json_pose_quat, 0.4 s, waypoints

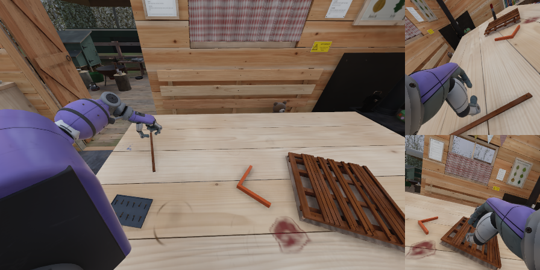R 471 -273 231, 20 52 -83, 82 37 43, 22, tips 15 28 124, 23 65 125, 7 65 125, -10 40 66. L 423 561 107, 7 -10 -99, -84 53 -11, 13, tips 18 -27 107, 17 -66 108, 7 -44 74, -10 -41 66. Base. Head 38 38. Camera 168 53 517, 62 49 -62, 62 -79 0
{"right": {"position": [0.471, -0.273, 0.231], "rotation": [0.047, -0.480, -0.827, -0.290], "gripper": 0.022, "thumb": [0.015, 0.028, 0.124], "index": [0.023, 0.065, 0.125], "middle": [0.007, 0.065, 0.125], "ring": [-0.010, 0.040, 0.066]}, "left": {"position": [0.423, 0.561, 0.107], "rotation": [0.007, -0.480, 0.875, -0.061], "gripper": 0.013, "thumb": [0.018, -0.027, 0.107], "index": [0.017, -0.066, 0.108], "middle": [0.007, -0.044, 0.074], "ring": [-0.010, -0.041, 0.066]}, "base": [0.000, 0.000, 0.000], "head": [0.665, 0.664]}

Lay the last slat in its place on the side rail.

{"left": {"position": [0.418, 0.593, 0.049], "rotation": [0.014, -0.479, 0.877, -0.029]}}
